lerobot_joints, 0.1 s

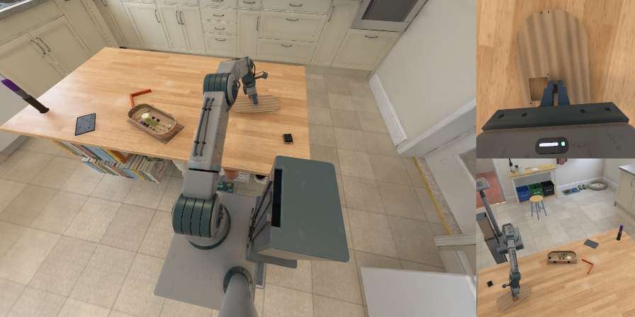R joints 87 65 -11 48 -11 63 -99, -33 -718 41, -34 -8 -94, -22 98 -1, 7. Torso joints 430. Base. Head -80 58. Camera -65 82 667, 9 -52 -85, -99 -17 0
{"j1.pos": 87.1, "j2.pos": 65.1, "j3.pos": -11.2, "j4.pos": 47.6, "j5.pos": -10.6, "j6.pos": 62.7, "j7.pos": -99.4, "grip.pos": 6, "t1.pos": 430.5, "forward.pos": 0.0, "left.pos": 0.0, "turn_left.pos": 0.0, "pan.pos": -80.1, "tilt.pos": 58.1}

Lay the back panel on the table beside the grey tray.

{"j1.pos": 85.5, "j2.pos": 60.3, "j3.pos": -11.4, "j4.pos": 51.0, "j5.pos": -10.8, "j6.pos": 64.5, "j7.pos": -98.9, "grip.pos": 0, "t1.pos": 430.6, "forward.pos": -0.2, "left.pos": 0.0, "turn_left.pos": 0.0, "pan.pos": -79.9, "tilt.pos": 58.1}
